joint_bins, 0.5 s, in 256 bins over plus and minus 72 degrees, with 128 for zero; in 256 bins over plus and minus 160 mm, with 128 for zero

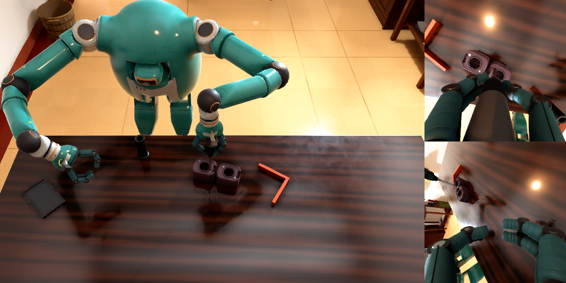R joints 75 63 -45 84 -64 72 -96, 551 -149 910, -4 70 -71, 57 -57 -59, 20, tips 0 -19 130, 12 18 131, -12 18 131. L joints 88 71 -50 107 -89 101 -24, 488 244 954, 2 1 -100, 18 -98 -1, 23, tips 0 19 145, 12 -19 147, -12 -23 147. Torso joints 426. Base. Camera 1255 255 1935, -64 0 -77, -1 100 1

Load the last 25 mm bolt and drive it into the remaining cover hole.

128 128 128 128 128 128 128 41 128 128 128 128 128 128 128 128 128 126 128 127 128 126 126 128 19 128 139 133 128 119 131 128 118 132 128 128 128 128
